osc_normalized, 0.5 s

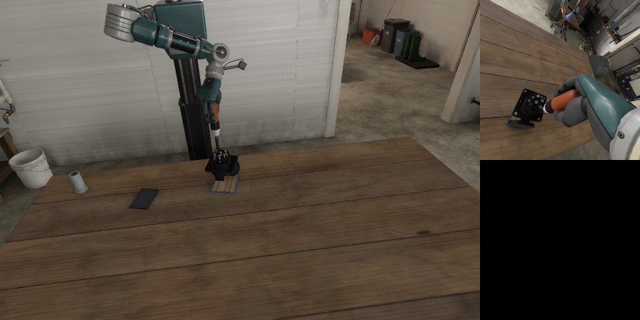R 462 110 299, 0 0 -100, 87 -49 0, 25, tips 9 27 124, 25 66 125, 7 68 125, -10 43 56, -22 42 51. Base. Camera 1442 115 761, -83 6 -56, 12 99 -6

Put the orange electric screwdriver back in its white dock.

[0.002, 0.004, 0.011, 0.006, -0.002, 0.011, 0.77, 0.008, 0.001, -0.001, -0.002, -0.007, 0.001, 0.000, 0.000, 0.000, 0.000, 0.000, 0.000, 0.000, 0.000, 0.000, 0.000, 0.000, 0.000]
